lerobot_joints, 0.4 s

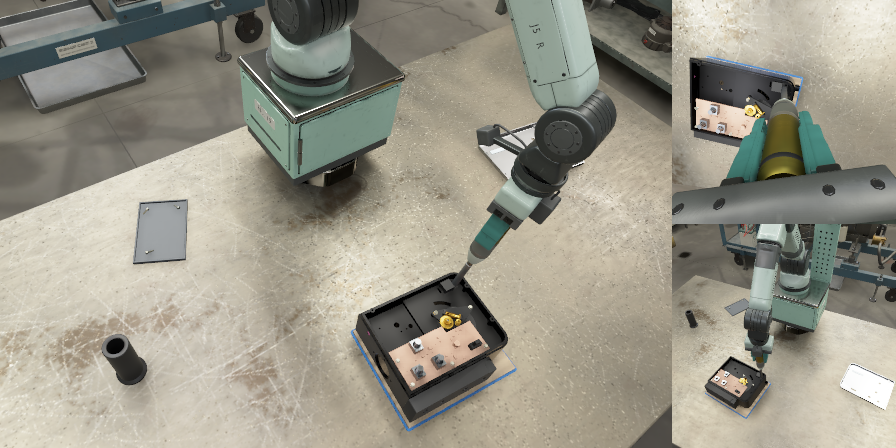R joints -6 34 1 105 -7 47 -2, 453 11 222, -8 -9 -99, -27 96 -7, 33. Camera 662 -489 829, -46 40 -80, 57 82 8
{"j1.pos": -6.3, "j2.pos": 33.8, "j3.pos": 1.4, "j4.pos": 105.1, "j5.pos": -7.4, "j6.pos": 46.8, "j7.pos": -2.2, "grip.pos": 35}

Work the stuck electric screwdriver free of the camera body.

{"j1.pos": -6.8, "j2.pos": 34.2, "j3.pos": 1.3, "j4.pos": 104.1, "j5.pos": -7.6, "j6.pos": 47.4, "j7.pos": -1.6, "grip.pos": 1}
